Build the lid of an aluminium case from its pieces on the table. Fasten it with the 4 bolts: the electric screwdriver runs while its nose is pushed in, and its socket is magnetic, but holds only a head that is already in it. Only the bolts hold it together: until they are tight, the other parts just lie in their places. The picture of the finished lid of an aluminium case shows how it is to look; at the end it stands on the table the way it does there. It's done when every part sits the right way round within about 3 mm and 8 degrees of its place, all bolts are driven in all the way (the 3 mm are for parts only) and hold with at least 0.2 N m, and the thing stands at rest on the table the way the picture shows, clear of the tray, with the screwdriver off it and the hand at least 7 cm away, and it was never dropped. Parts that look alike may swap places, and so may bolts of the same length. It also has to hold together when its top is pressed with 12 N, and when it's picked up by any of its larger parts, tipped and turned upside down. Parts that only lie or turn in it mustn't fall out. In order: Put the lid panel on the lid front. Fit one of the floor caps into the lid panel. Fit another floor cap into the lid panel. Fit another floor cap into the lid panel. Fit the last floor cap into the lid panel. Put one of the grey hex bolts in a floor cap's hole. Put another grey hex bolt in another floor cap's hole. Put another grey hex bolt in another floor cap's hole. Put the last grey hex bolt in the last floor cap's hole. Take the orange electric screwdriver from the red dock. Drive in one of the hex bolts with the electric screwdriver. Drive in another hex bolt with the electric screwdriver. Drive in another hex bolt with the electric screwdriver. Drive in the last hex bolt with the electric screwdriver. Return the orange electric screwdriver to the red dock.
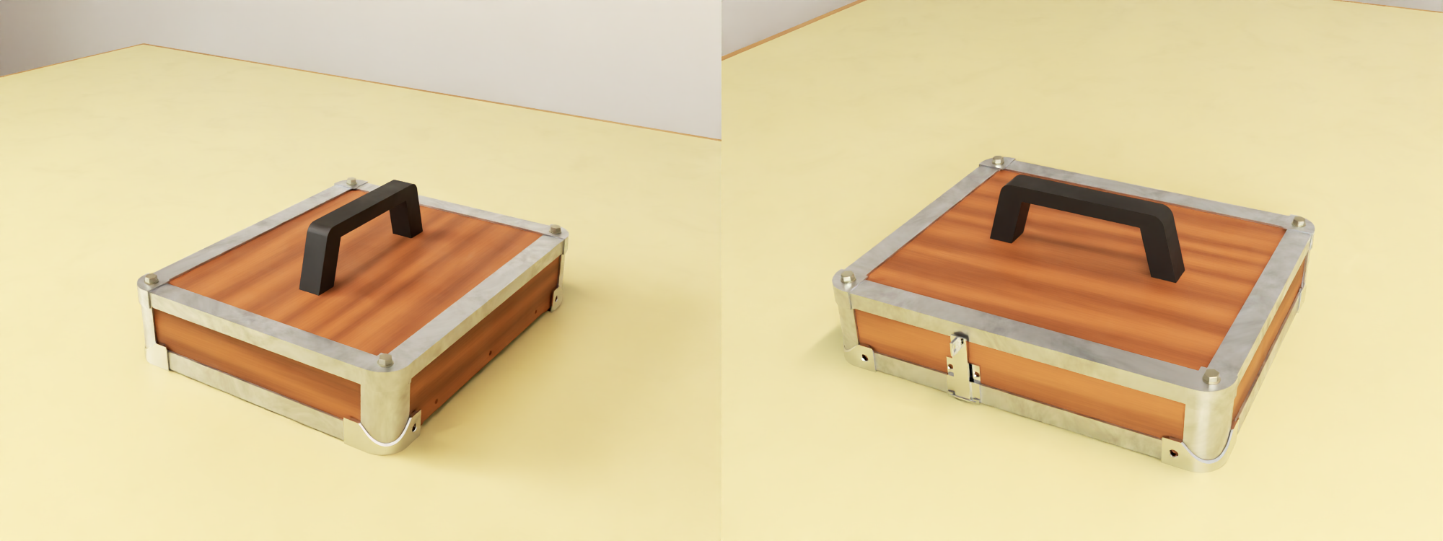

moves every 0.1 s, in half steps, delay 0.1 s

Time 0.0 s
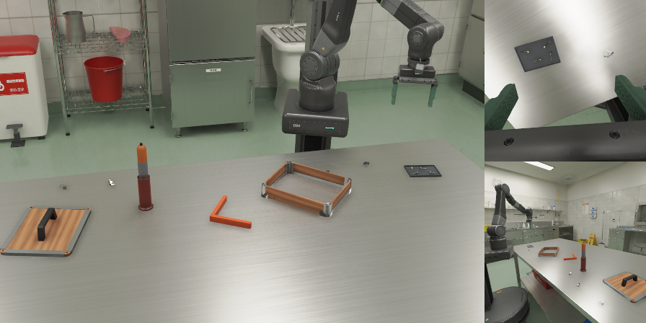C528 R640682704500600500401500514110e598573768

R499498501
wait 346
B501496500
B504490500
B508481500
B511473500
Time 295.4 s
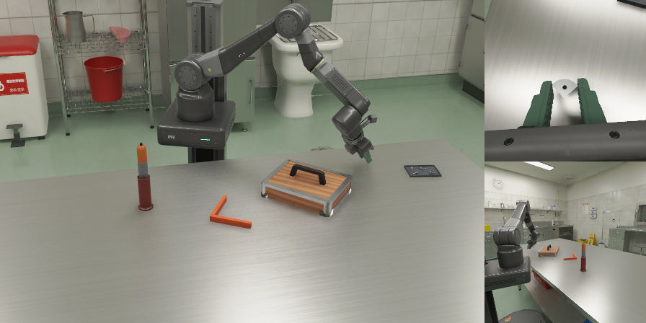C528 R612742719546581536555506417027e538618728

R499512501494486490500
R499518501495492494500
R499520501
R499516501
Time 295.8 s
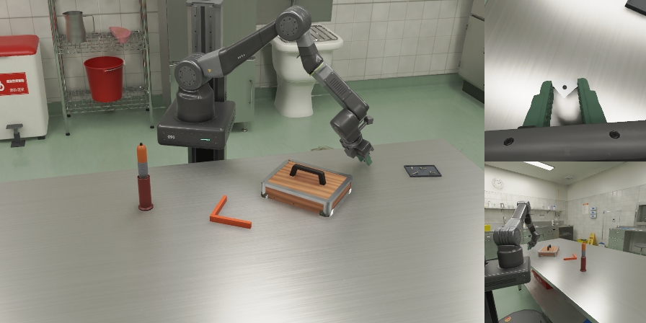C528 R612746719548580536560500420027e539621727

R497510500
hold
hold
R499500501
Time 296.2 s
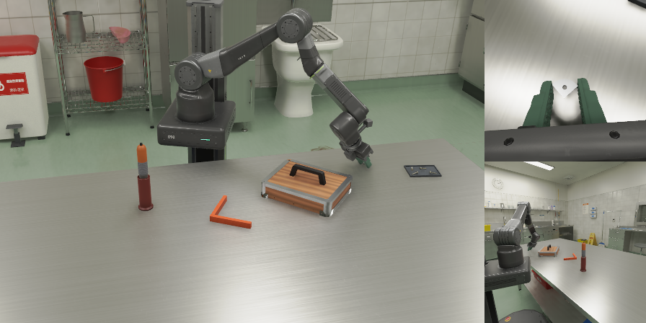C528 R612747719548580536560500420027e540622727

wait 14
R499500501500500500510
hold
hold
hold
hold
hold
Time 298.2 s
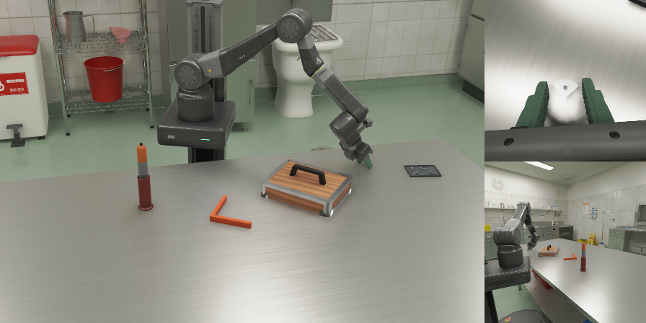C528 R612747719548580536560500420037e540622727

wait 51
R500496500
R501492499
R500484497
R497474497499500501500
R496472498494502505500
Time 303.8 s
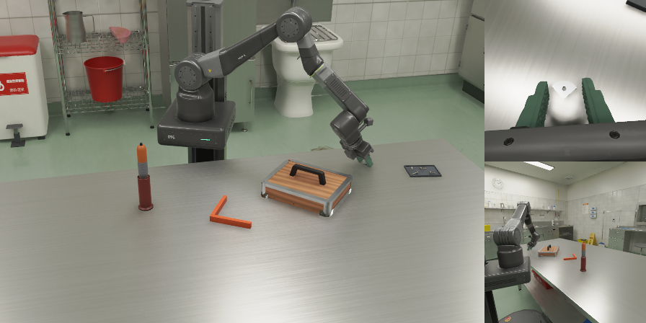C528 R612744718547580536560500420037e539620727

R499476501491502511500
R500484503489504518500
R501492501486506523500
R500498503481506527504
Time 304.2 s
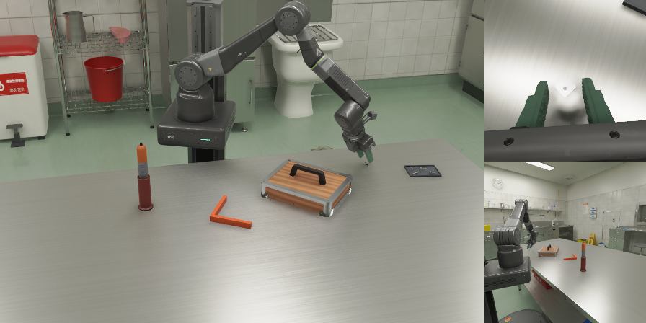C528 R612741719538588528558501418037e539617734

R500498503480506529500
R500498503480508529500
R500498503480508529500
R500500503480508526497
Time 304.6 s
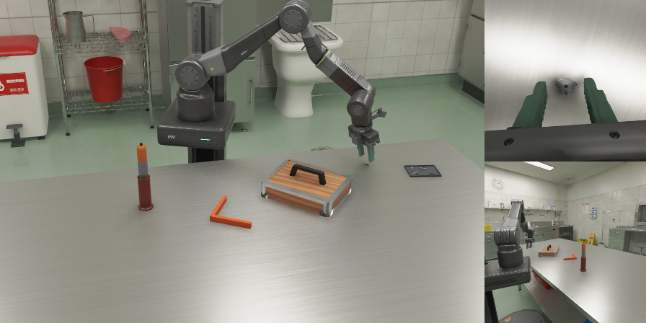C528 R612741719519597514553502415041e542618742

R500500500482506524500
R497504500483506523500
R497508500486504518500
R499508499491504511500
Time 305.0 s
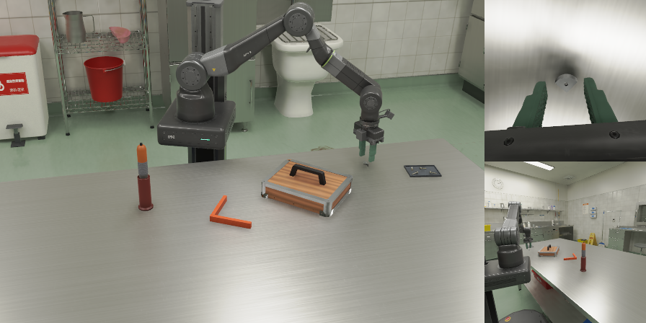C528 R612742719503600501550500413041e546623747

R499510499497502505500
R499506501
R499502501
R499500501
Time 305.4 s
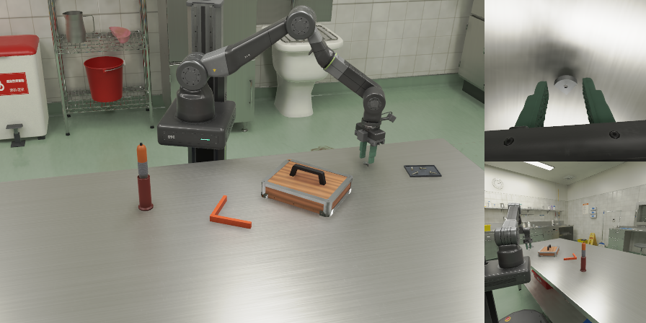C528 R612743719500600500549500413038e547624747

R499500501
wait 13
R500502500
R500504500
R500506500
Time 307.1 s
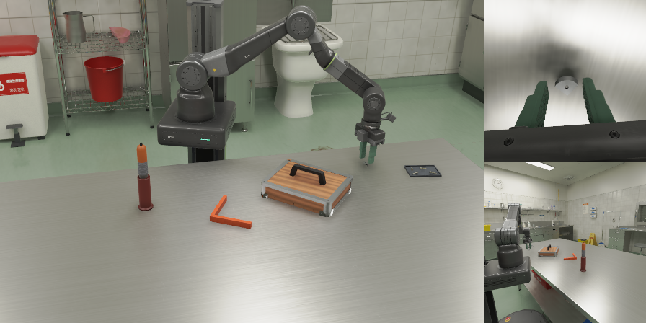C528 R613744719500600500549500413038e548625747

R499506499
R497508500
R497508500
hold
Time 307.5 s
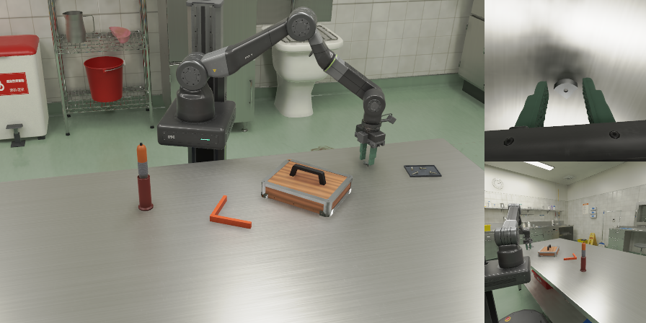C528 R613746719500600500549500413038e548626747

R499502499
hold
hold
hold
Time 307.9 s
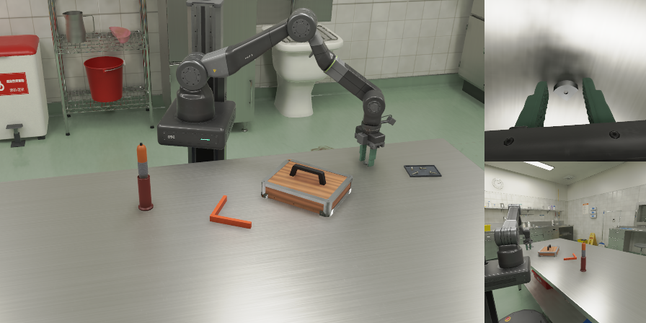C528 R613746719500600500549500413038e548627747

hold
hold
hold
R497498500501500499497
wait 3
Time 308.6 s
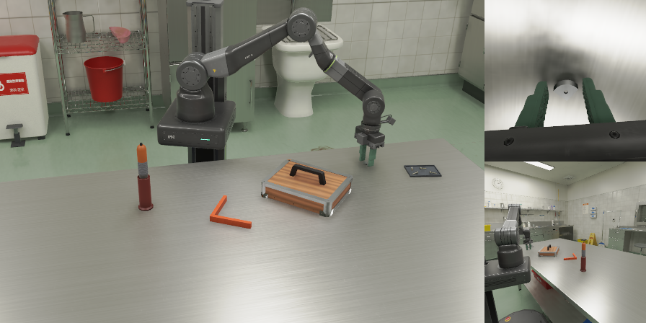C528 R612746719501600501549500413035e548626747

R499500499500500500497
hold
R497498500500500500497
R499498501
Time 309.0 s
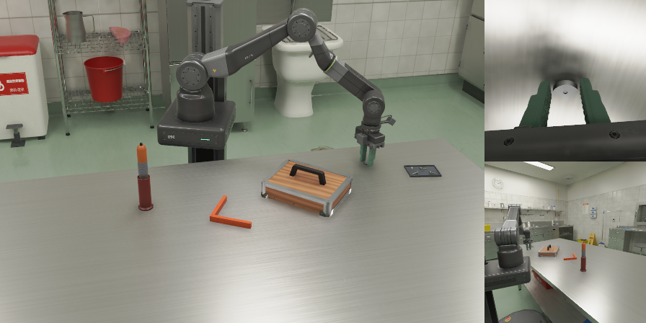C528 R612746719501600501549500413029e548626747

R499498501500500500497
hold
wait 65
R499494499
R497488500
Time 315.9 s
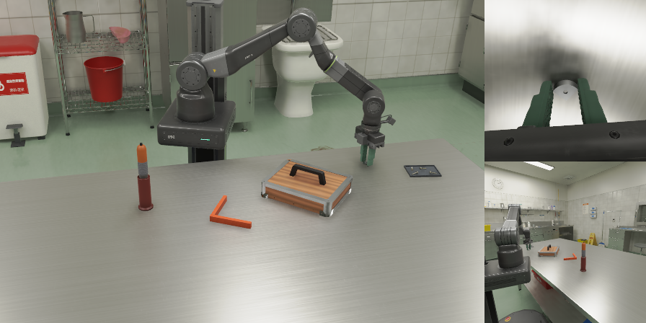C528 R612746719501600501549500413028e548626747

R493474498500496500500
R483462496500492500500
R469450493500486500500
R455444489500480500500
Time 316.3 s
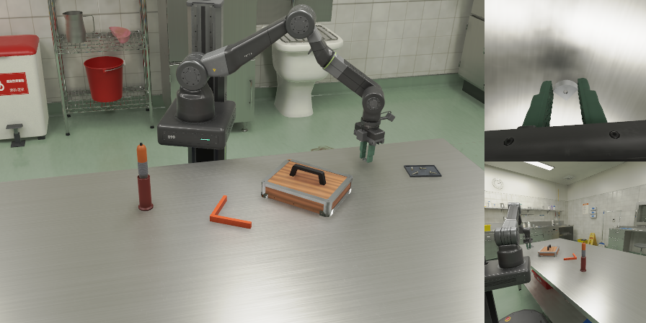C528 R611742719500600501551500414028e546623747

R446442484500472500500
R437446481500468500500
R433456482500466500500
R433468485500466500500
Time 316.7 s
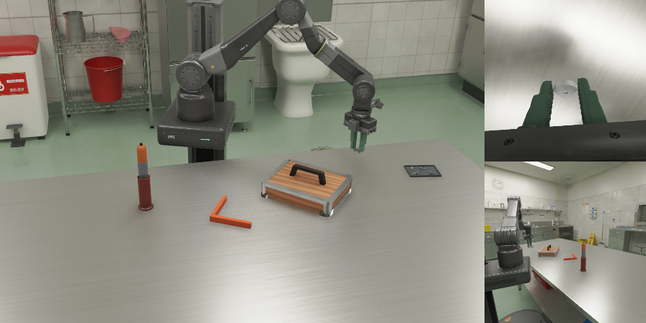C528 R600730716501600501567500426028e537610746

R433478488499466501500
R433486488499468501500
R433492488500466500500
R436496485500466500500
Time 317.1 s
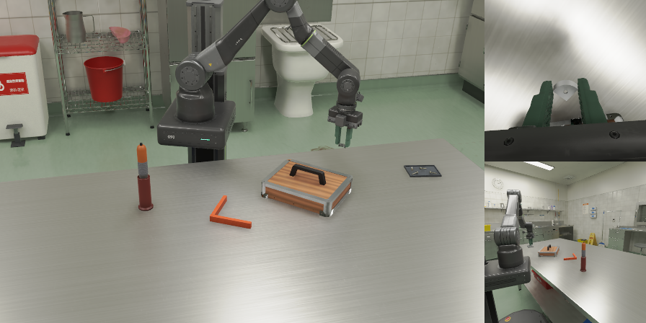C528 R584725713501600500585499447028e527599744

R434498483499466501500
R434498483499466501500
R433500485500468500500
R431502486500468500500
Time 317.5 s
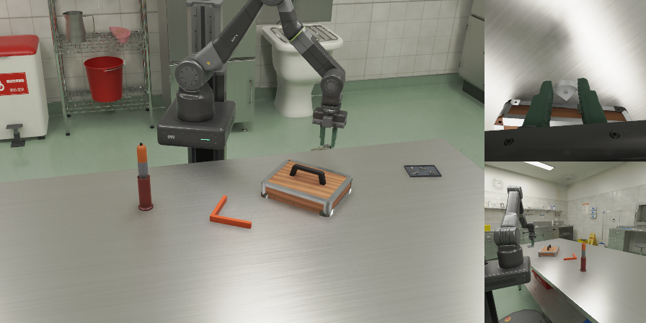C528 R572725710501600500595499468028e522595742

R433502488500466500500
R434502489499466501500
R434508489499466501500
R433512488500466500500
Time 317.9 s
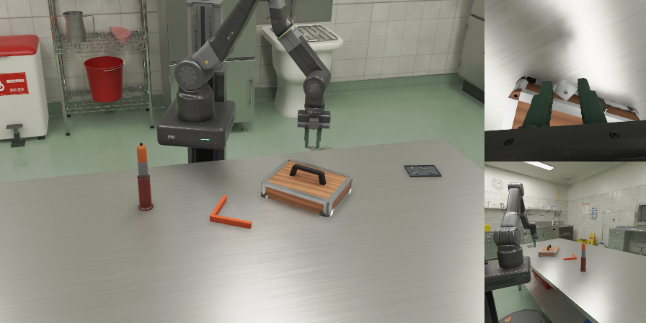C528 R556726707501600500600499495028e515590740

R434514486500468500500
R439516485499470501500
R450516489499476501500
R462514494500482500500
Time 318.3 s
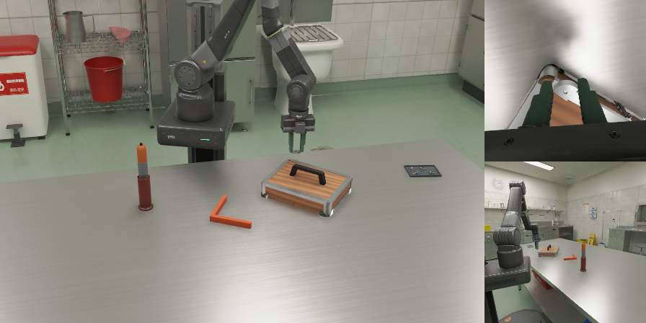C528 R543729704501600499598500518028e512589736

R476512497500490500500
R489510499500496500500
R497506500
R499502501
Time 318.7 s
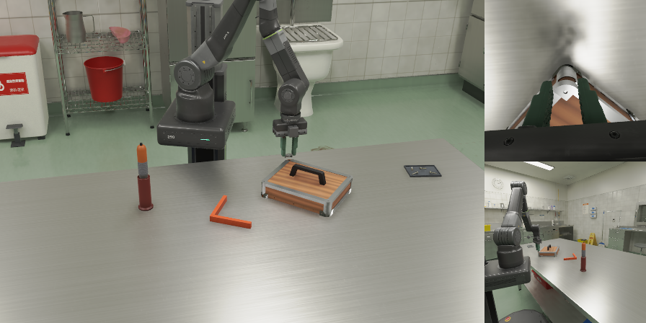C528 R539732704501600500597500525028e513590735

hold
hold
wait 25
R499500499
R499502499
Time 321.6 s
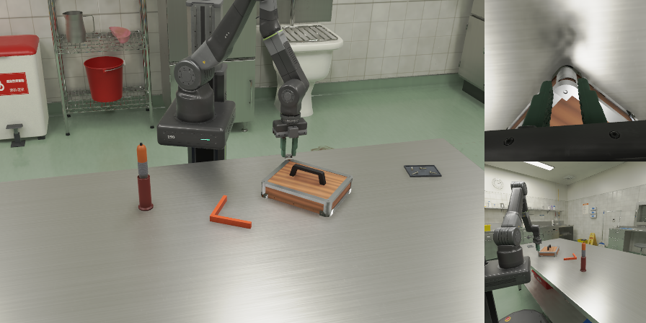C528 R539732704501600499597500525028e513590735

R500506500
R501510501
R501512499503500500500
R500510497
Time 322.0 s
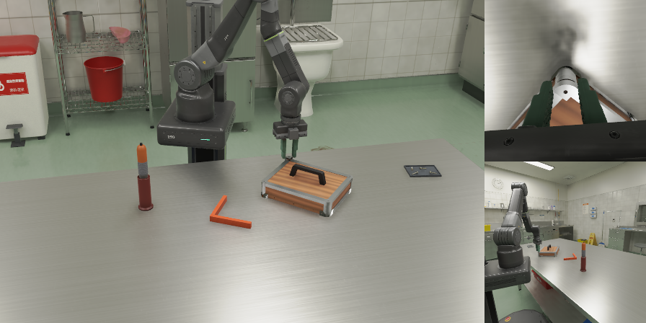C528 R540734704501600500597499525028e515591734

R499508499
R499506501
hold
hold
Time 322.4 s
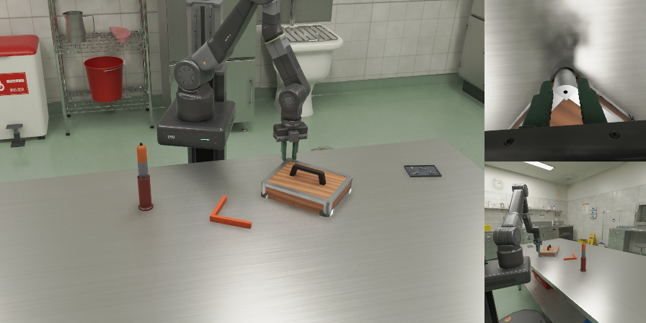C528 R540735703500600501597499525028e516592733

hold
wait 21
R500500500500500500508
hold
hold
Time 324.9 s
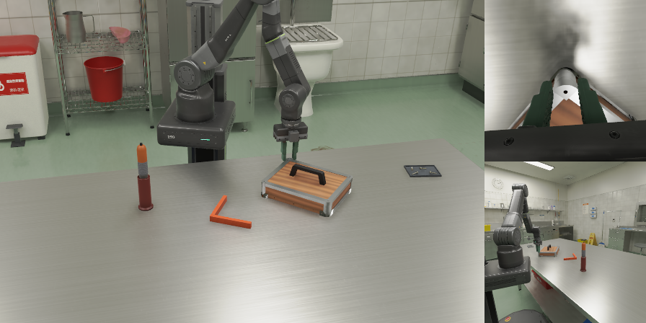C528 R540735703500600501597500525028e516592733

hold
hold
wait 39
R497496500
R497488500
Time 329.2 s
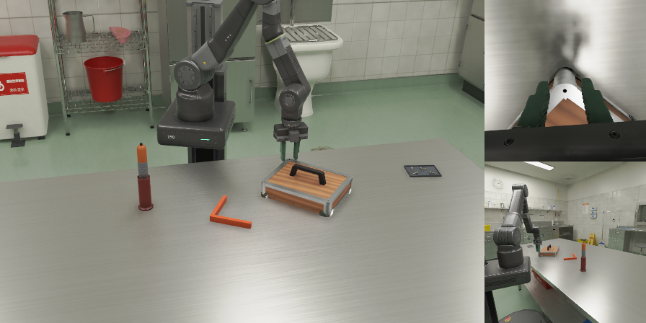C528 R540735703500600501597500525036e515592733

R497478500
R496472501
R496472501
R497478500
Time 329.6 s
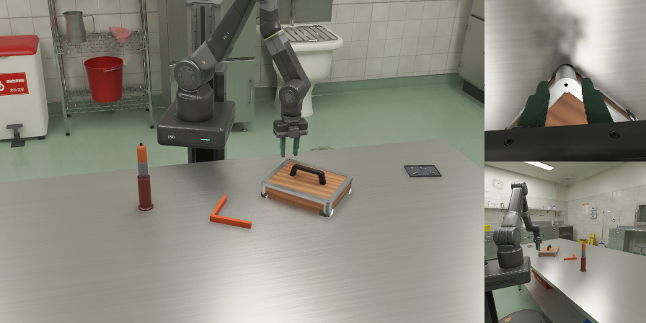C528 R539731703500600501597500525036e513590734

R499486499
R500492500
R500496500
hold
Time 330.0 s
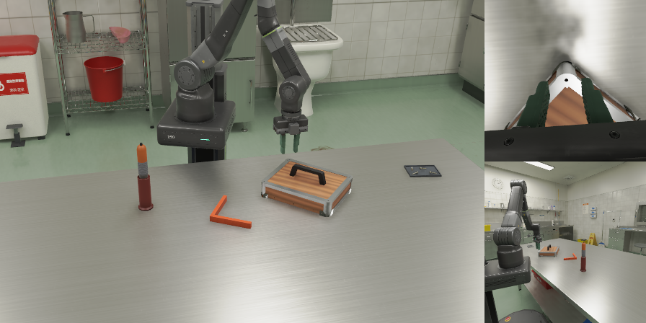C528 R539728703500600501597500525036e510588735

hold
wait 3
B499503500
B495511500
B491523500
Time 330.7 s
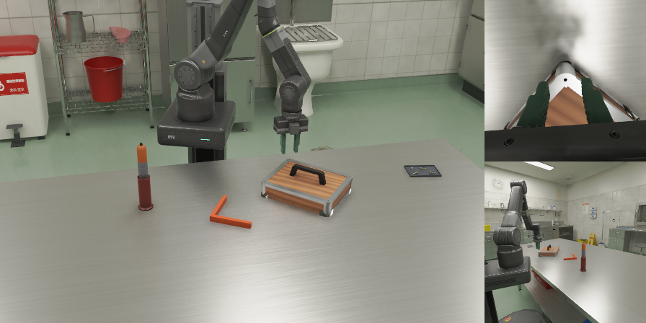C528 R541728704500600501597499525036e512588736

B486534499
B483543499
B479551500
B477556500
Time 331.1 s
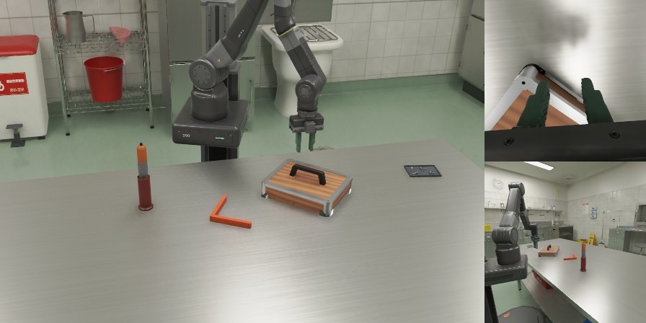C528 R556728707500600501597499525036e524588739

B476560499
R499498501 B476561499
B476560499
B477557499
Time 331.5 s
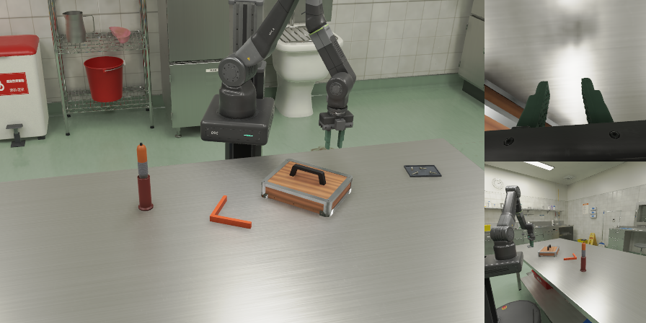C528 R586728715500600501597500524036e557588747

B479552500
B482544500
B485535500
B490524499
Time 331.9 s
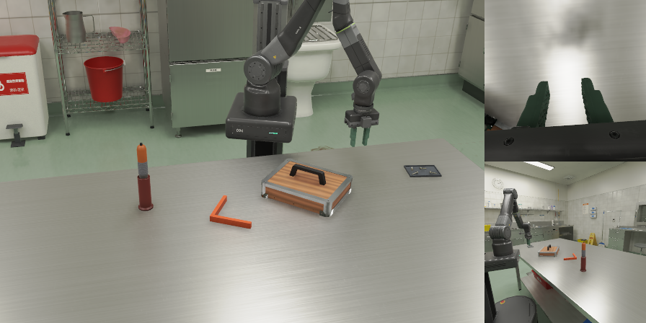C528 R607728720500600501597500524036e577588752

B495513500
hold
hold
hold
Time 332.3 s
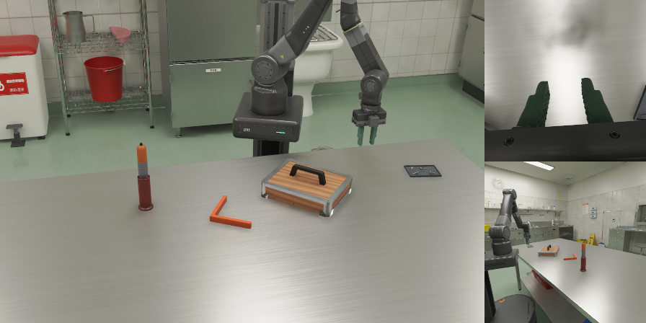C528 R610728721500600501597500524036e581587753

hold
hold
hold
hold
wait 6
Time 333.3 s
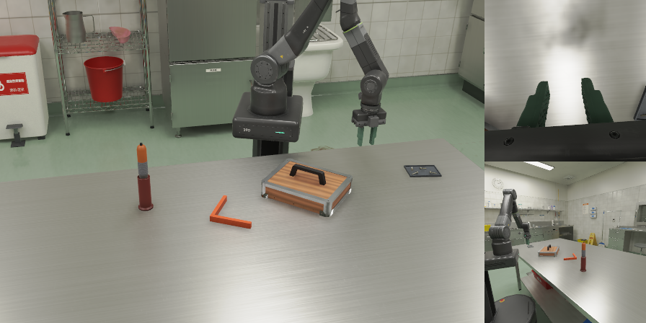C528 R610728721500600501597500524036e581588753

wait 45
R499498501
R497494500
R499486499
R501480499501502499500
R508478500503508497503
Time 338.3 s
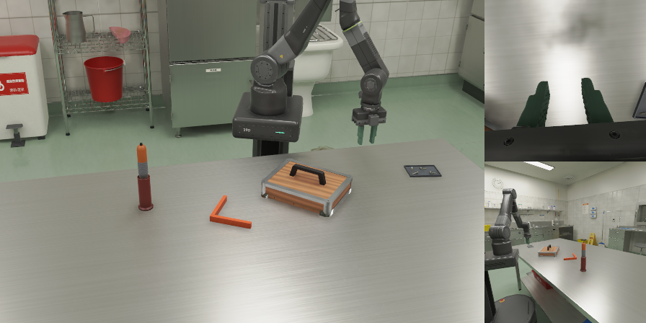C528 R610726720501600501597499524036e579586753

R516482499506514498500
R523490498509520495496
R527502497512526492500
R533508495513530491490
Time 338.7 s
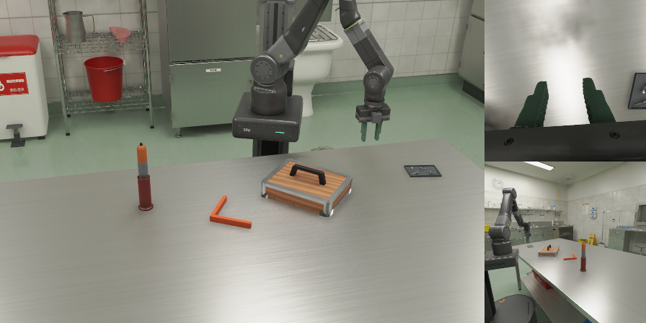C528 R615724720505600507599494509039e579586752

R534510493515532490500
R536510492515534490495
R536510492515532490500
R536510492513532491497
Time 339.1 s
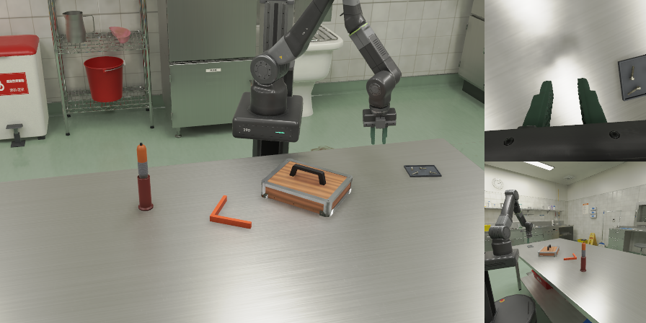C528 R623726718515598515598488484027e581590747

R537510494513532491500
R536510495515532490500
R537512496515532490500
R537512496515532490496
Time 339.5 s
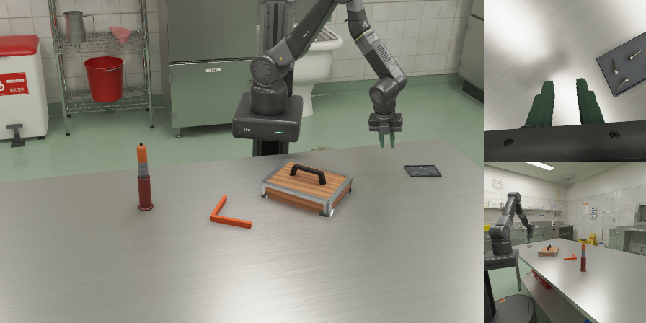C528 R630728717524595520592484463024e583593744

R534512496515532492500
R533510495513532491500
R533510495515532490500
R533512495515532490497
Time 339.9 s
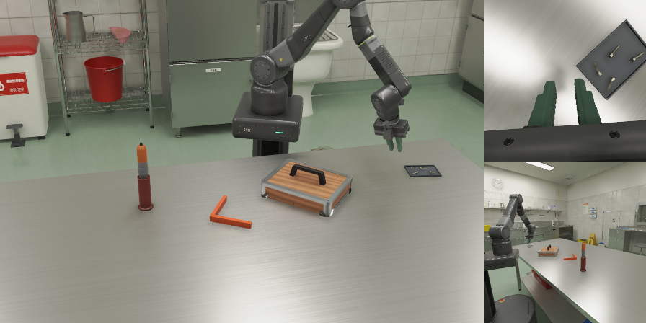C528 R639731716537590522577484438020e586598739

R536510495513532491500
R536510495513532491500
R537508496515532490500
R536508495515532490500
